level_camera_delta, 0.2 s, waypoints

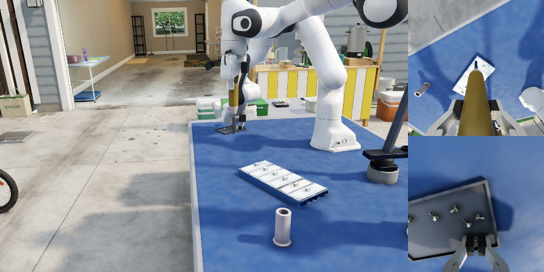R 181 547 1724, 0 100 0, 95 0 31, 6. L 100 207 1156, 0 100 0, 36 0 93, 35. Camera 1322, -1 33 95, 100 3 0

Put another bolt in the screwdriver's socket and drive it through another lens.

R500500500500500500498 L497494506500500500490
